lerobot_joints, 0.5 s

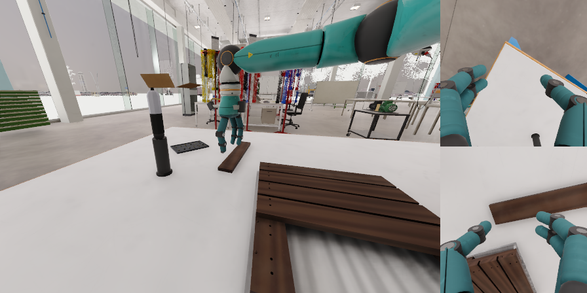R joints 85 67 -61 88 -95 88 -79, 552 -297 77, -1 -1 -100, 47 -88 0, 66, tips 0 -42 146, 12 41 146, -12 41 146. L joints 125 70 -116 68 -61 75 -1, 601 376 169, 0 0 -100, 96 -29 0, 79, tips 0 49 145, 12 -48 147, -12 -48 146. Torso joints 418. Base. Head -30 20. Camera 182 -47 230, 81 -47 -34, -50 -87 0
{"right_j1.pos": 84.6, "right_j2.pos": 67.3, "right_j3.pos": -61.0, "right_j4.pos": 87.8, "right_j5.pos": -94.5, "right_j6.pos": 87.7, "right_j7.pos": -79.1, "right_grip.pos": 52, "right_thumb_x.pos": 0.0, "right_thumb_y.pos": -42.1, "right_thumb_z.pos": 145.6, "right_index_x.pos": 11.5, "right_index_y.pos": 40.9, "right_index_z.pos": 146.4, "right_middle_x.pos": -11.5, "right_middle_y.pos": 40.8, "right_middle_z.pos": 146.3, "left_j1.pos": 125.1, "left_j2.pos": 69.6, "left_j3.pos": -116.4, "left_j4.pos": 68.3, "left_j5.pos": -60.6, "left_j6.pos": 74.5, "left_j7.pos": -1.2, "left_grip.pos": 63, "left_thumb_x.pos": 0.0, "left_thumb_y.pos": 48.9, "left_thumb_z.pos": 145.2, "left_index_x.pos": 11.5, "left_index_y.pos": -47.5, "left_index_z.pos": 146.6, "left_middle_x.pos": -11.5, "left_middle_y.pos": -47.6, "left_middle_z.pos": 146.3, "t1.pos": 418.4, "forward.pos": 0.0, "left.pos": 0.0, "turn_left.pos": 0.0, "pan.pos": -30.0, "tilt.pos": 20.0}

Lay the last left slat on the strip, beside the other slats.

{"right_j1.pos": 84.5, "right_j2.pos": 65.3, "right_j3.pos": -59.5, "right_j4.pos": 75.3, "right_j5.pos": -95.4, "right_j6.pos": 88.1, "right_j7.pos": -34.1, "right_grip.pos": 51, "right_thumb_x.pos": 0.0, "right_thumb_y.pos": -41.1, "right_thumb_z.pos": 145.6, "right_index_x.pos": 11.5, "right_index_y.pos": 39.9, "right_index_z.pos": 146.4, "right_middle_x.pos": -11.5, "right_middle_y.pos": 39.8, "right_middle_z.pos": 146.3, "left_j1.pos": 125.0, "left_j2.pos": 69.6, "left_j3.pos": -116.4, "left_j4.pos": 68.3, "left_j5.pos": -60.6, "left_j6.pos": 74.5, "left_j7.pos": -1.2, "left_grip.pos": 63, "left_thumb_x.pos": 0.0, "left_thumb_y.pos": 48.6, "left_thumb_z.pos": 145.1, "left_index_x.pos": 11.5, "left_index_y.pos": -47.9, "left_index_z.pos": 146.6, "left_middle_x.pos": -11.5, "left_middle_y.pos": -47.9, "left_middle_z.pos": 146.3, "t1.pos": 418.4, "forward.pos": 0.0, "left.pos": 0.0, "turn_left.pos": 0.0, "pan.pos": -30.0, "tilt.pos": 20.0}
